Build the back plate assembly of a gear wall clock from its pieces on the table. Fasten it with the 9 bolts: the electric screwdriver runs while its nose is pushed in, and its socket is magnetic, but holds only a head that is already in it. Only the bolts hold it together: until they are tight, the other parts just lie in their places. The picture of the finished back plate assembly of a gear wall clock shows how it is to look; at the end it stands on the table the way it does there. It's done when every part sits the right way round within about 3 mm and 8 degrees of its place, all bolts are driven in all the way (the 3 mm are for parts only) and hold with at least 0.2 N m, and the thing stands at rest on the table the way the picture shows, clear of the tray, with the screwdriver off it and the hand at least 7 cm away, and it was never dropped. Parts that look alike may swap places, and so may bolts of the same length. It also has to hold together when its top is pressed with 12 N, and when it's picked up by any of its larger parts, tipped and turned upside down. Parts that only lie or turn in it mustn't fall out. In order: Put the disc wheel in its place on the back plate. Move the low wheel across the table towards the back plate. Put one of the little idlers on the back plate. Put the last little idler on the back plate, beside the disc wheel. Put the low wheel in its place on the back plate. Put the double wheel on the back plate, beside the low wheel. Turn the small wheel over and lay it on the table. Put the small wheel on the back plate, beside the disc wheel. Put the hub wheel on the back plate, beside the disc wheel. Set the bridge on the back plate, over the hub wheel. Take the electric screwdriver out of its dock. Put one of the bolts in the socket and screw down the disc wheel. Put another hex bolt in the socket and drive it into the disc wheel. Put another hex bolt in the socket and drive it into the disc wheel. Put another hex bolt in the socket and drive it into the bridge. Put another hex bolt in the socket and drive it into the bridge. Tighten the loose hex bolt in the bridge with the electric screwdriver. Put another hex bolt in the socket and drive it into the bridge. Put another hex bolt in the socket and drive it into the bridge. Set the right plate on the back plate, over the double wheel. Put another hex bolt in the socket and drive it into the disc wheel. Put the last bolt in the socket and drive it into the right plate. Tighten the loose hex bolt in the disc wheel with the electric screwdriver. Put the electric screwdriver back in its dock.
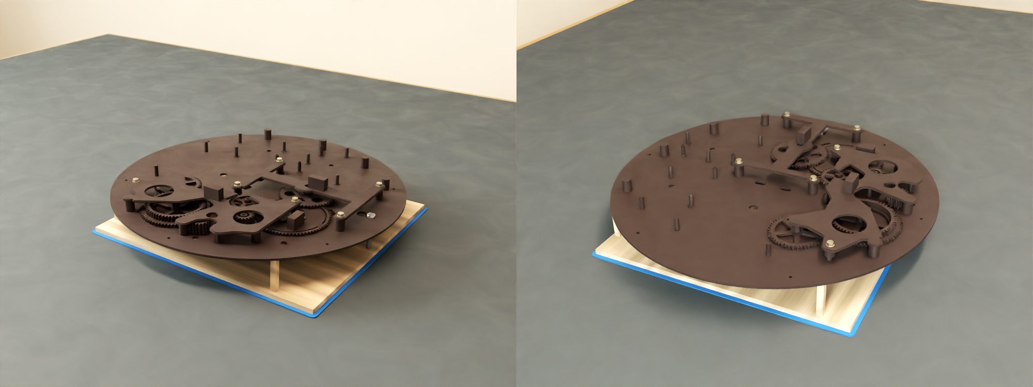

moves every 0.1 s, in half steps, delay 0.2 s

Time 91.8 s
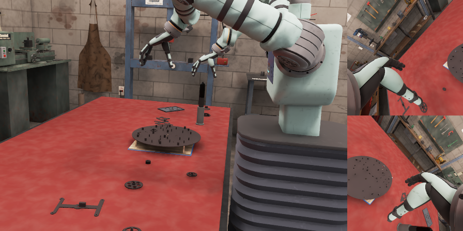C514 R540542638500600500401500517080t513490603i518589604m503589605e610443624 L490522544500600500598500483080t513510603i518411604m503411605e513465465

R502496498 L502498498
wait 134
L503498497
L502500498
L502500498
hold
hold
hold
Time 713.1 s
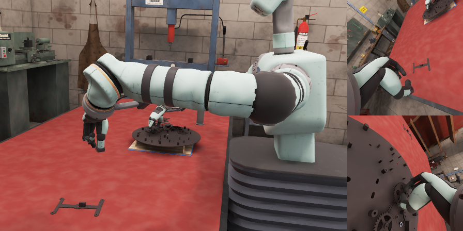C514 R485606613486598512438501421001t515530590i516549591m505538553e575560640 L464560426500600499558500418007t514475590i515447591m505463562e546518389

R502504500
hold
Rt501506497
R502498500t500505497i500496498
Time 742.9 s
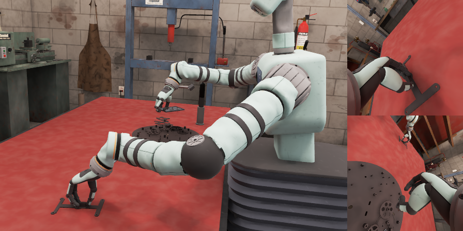C514 R493580604486598512438501421008t515525590i515554592m505536562e578545647 L446614464500600499600500502016t513475605i520447606m505446605e523556415

L502496498
L500494498502500500500t500498500m500501500
hold
L502496500
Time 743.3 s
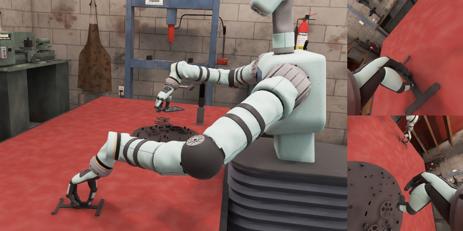C514 R493580604486598512438501421008t515525590i515554592m505536562e578545647 L445614464500600499600500502014t513475604i520448605m505447605e523556414

hold
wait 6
L502496500
L502488500
L502480500
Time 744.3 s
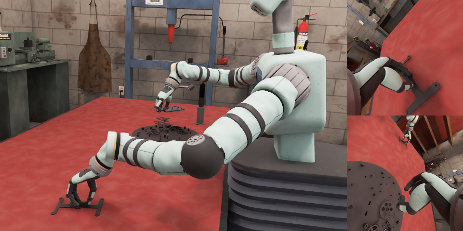C514 R493580604486598512438501421008t515525590i515554592m505536562e578545647 L445614464500600500600500502014t513475604i520448605m505447605e523556414

L500474502
L500474502
L502484500
L502492498
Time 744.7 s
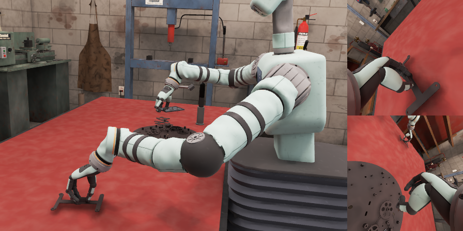C514 R493580604486598512438501421008t515525590i515554592m505536562e578545647 L445610465500600500600500502014t513475604i520448605m505447605e522554414

hold
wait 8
Lm500502499
hold
hold
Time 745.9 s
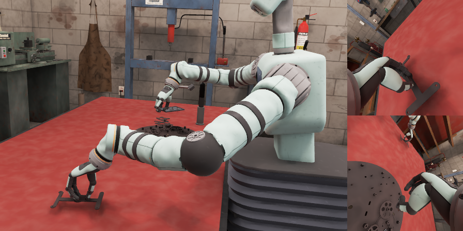C514 R493580604486598512438501421008t515525590i515554592m505536562e578545647 L445609464500600500600500502014t513475604i520448605m505447605e522554413

Lm500501500
hold
hold
hold
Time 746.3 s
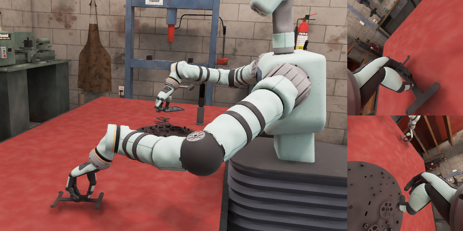C514 R493580604486598512438501421008t515525590i515554592m505536562e578545647 L445609464500600500600500502014t513475604i520448605m505447605e522554413

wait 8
L502496502
L503490508
L507482515500504500500
L513482530500518500500
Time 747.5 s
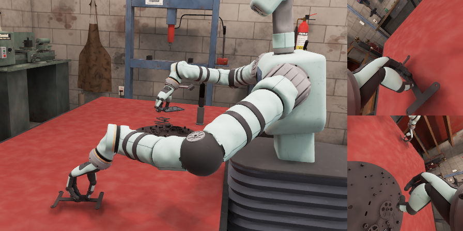C514 R493580604486598512438501421008t515525590i515554592m505536562e578545647 L445608465500600500600500502014t513475604i520448605m505447605e522554414

L517486544500534500500m500502499
L521492551500542500500
L524498557500544500500e489494508
L522498559500544500500
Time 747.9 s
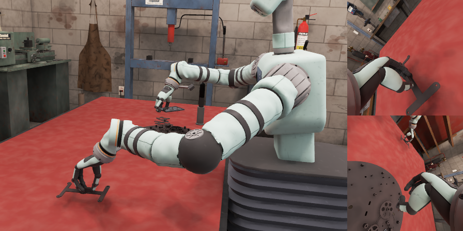C514 R493580604486598512438501421008t515525590i515554592m505536562e578545647 L449606474500600499598500480014t513475604i520448605m505447605e521553414

L520496560502544500500m500501500
L518496558502544500500
L520500558500544500500
L520496560500544500500
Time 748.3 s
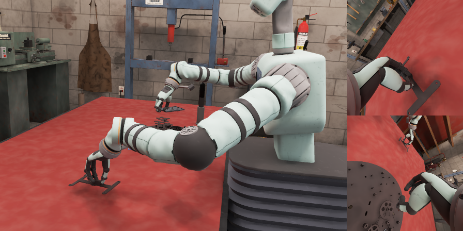C514 R493580604486598512438501421008t515525590i515554592m505536562e578545647 L453606487499600499586500448014t513475604i520449605m505447605e518552418

L518494560502544500500
L518494558502544500500
L519496556500544500500
L517496556500544500500
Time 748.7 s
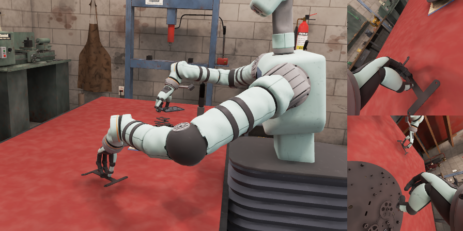C514 R493580604486598512438501421008t515525590i515554592m505536562e578545647 L457606501499600500563500423014t513475604i520449605m505447605e514552424

L517498556502544500500
L521498553502544500500
L523498553500544500500
L521498555500544500500
